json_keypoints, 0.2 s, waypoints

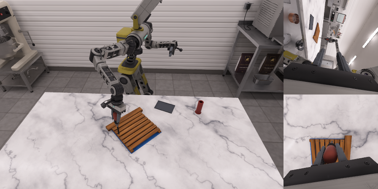R 143 -717 191, -7 -19 -98, -94 34 0, 32. L 309 142 238, 0 -100 1, 0 1 100, 40. Base. Camera 524 -1324 987, -25 72 -65, 95 32 -1
{"right": {"points": [152.0, -693.8, 308.2, 167.8, -725.8, 190.7, 119.1, -708.0, 190.8]}, "left": {"points": [309.6, 261.6, 237.0, 309.3, 141.9, 268.2, 309.5, 141.4, 207.9]}, "base": [0.0, 0.0, 0.000]}

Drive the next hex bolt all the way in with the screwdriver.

{"right": {"points": [152.8, -693.1, 305.5, 153.5, -719.7, 188.1, 134.7, -712.9, 188.1]}, "left": {"points": [309.6, 261.8, 236.8, 309.3, 142.1, 268.1, 309.5, 141.6, 207.8]}}
